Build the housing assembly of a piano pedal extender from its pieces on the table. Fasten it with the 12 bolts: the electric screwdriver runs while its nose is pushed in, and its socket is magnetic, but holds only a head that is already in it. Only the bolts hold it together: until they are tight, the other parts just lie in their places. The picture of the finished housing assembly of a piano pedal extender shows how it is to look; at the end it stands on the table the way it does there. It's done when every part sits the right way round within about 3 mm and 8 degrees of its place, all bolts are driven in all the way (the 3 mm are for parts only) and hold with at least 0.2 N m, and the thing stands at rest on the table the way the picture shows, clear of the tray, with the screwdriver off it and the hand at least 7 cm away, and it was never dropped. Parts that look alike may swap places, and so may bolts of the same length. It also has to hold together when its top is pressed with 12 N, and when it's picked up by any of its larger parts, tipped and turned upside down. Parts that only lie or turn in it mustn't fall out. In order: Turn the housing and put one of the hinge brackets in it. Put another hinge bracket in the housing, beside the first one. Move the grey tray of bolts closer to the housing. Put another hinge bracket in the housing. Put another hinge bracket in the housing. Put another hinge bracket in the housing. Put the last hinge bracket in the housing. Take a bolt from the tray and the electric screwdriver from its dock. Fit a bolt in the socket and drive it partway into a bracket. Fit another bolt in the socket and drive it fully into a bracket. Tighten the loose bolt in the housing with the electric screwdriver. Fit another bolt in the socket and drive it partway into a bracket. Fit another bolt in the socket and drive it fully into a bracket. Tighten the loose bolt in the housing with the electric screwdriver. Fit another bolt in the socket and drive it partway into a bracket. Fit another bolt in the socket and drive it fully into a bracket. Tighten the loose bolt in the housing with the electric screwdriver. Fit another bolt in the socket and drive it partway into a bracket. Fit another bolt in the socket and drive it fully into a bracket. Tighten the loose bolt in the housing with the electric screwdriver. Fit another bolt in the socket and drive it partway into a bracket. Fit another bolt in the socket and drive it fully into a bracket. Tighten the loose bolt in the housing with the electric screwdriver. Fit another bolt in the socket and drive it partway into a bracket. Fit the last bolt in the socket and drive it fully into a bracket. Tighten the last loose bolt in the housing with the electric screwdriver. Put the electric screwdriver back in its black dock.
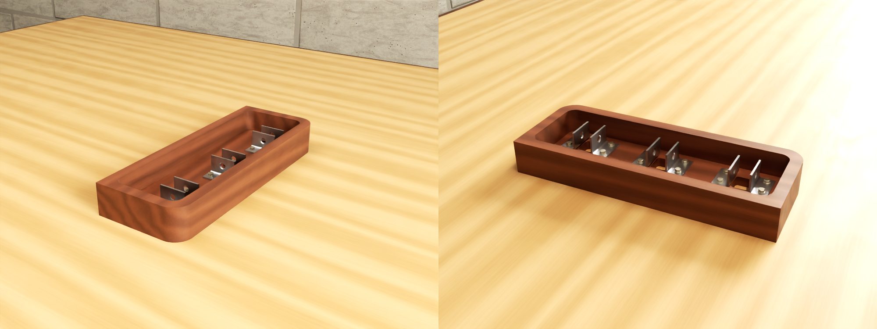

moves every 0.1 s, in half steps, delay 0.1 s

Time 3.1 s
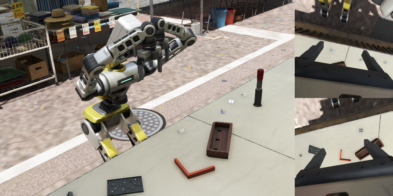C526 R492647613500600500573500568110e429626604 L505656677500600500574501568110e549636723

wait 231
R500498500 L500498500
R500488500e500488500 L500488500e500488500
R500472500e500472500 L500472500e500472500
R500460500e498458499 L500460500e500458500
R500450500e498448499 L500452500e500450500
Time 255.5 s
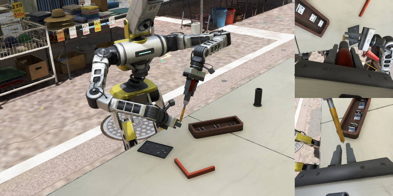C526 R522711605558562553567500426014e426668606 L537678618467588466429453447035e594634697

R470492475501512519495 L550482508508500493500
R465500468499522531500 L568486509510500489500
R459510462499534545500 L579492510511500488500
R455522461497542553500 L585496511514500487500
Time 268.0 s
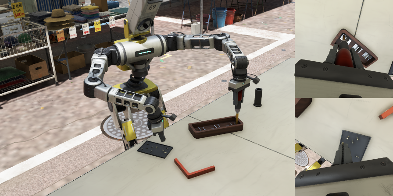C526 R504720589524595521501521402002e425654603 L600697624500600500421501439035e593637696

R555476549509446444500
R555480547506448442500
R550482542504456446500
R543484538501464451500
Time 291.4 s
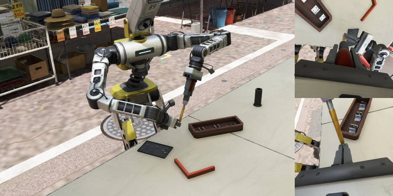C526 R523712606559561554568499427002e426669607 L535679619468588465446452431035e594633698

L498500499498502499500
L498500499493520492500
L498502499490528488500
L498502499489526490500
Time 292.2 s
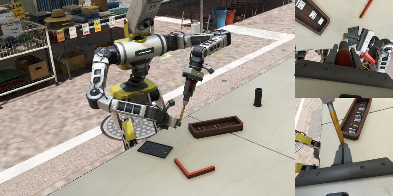C526 R523712606559560554568499427002e426669607 L535679619468588465435452441035e594633698

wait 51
R500500500500500500512
hold
hold
hold
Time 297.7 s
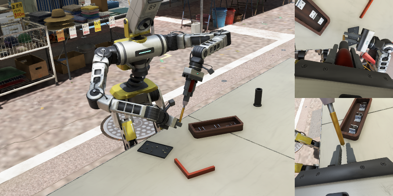C526 R523711606559560554568499427014e426669607 L535679619468588465435452441035e594633698

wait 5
L500496500
R497498496 L504494502
R492492494 L508488506
R488486489501502503500 L518484509502500496500
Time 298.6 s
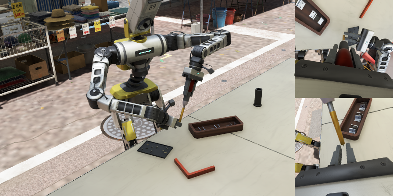C526 R523712606559560554568499427014e426669607 L535679619468588465435452441035e594633698

R482484486504508509500 L533482510505500494500
R476486485511516517500 L551484511511500492500
R475494487518528530500 L571490510513500489500
R475504491523540542495 L582498511515500485500
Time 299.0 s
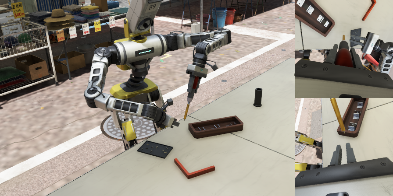C526 R519708603558562553563507423014e423667606 L543676621471590469433458439035e595631700

R475508496525548547500 L584502512517500484500
R475508496526552550500e487464491 L581506513517500484500
R475508496528556551500 L578512514516500486500
R477510497526558550500 L579518512515498485500
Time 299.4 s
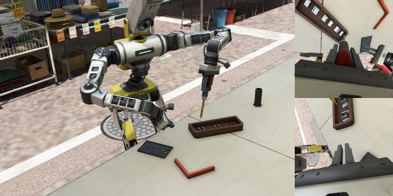C526 R514710602552572546526538411009e420660605 L561676623482596480429473435035e595630702

R476512499524560549500 L578522511516498483500
R474512498521562545500 L576526510516500486500
R475512496520564544500 L571530508515500488500e495500488
R475512496518564543500 L561532505511500488500
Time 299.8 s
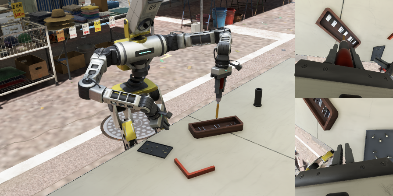C526 R508712601543582539469553421009e418654604 L578681626493599492427489432035e595631701

R475512496517566541500 L543532504508500489500
R474512498515568540500 L525534504505500494500
R474514498512570538500e501470498 L512530502
R474516498510572537500 L504526500
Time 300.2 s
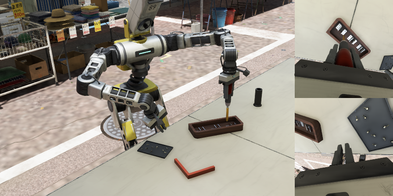C526 R502716600532590529417542462009e417647603 L588690627500600500427500432035e594633699

R477516497509572534500 L500518500500500500500
R476518499508572531500 L500512500
R477514497505574530500 L500502500
R475516496503576529500
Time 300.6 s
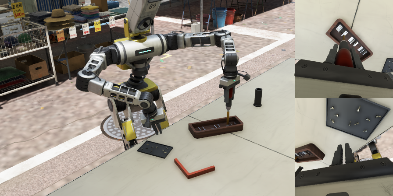C526 R497719600523595521403522508009e417644603 L589694627500600500427500432035e594634699

R475516496499576527500e510478498
R474516498498576526500 Le498504499
R475516496497578523500e512482499
R475518496496576520500
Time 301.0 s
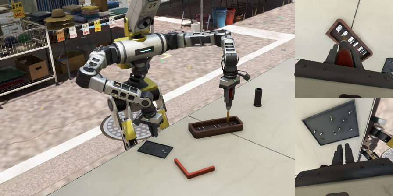C526 R491723599511599509425502567009e420640603 L589694627500600500427500432035e594634699

R478514495493568517500
R480520499493558514500
R488524498494542511500
R491526500497526505500
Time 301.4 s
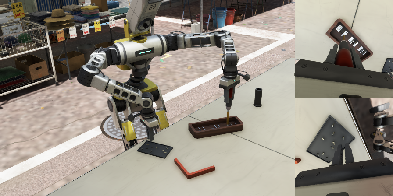C526 R487727598502600501465499594009e422639603 L589694627500600500427500432035e594634699

R493526501499514502500
R497522501
R500516500
R503510499
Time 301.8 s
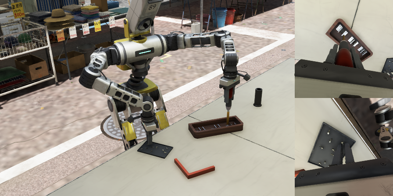C526 R486732598500600501474499596009e423641602 L589694627500600500427500432035e594634699

hold
R500500500
hold
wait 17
R500500500500500500497
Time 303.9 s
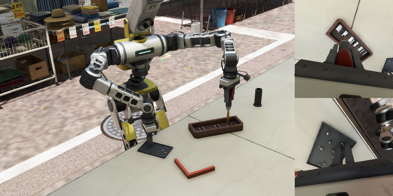C526 R486733598500600501473499596009e424642602 L589694627500600500427500432035e594634699

hold
hold
R500500500500500500497
hold
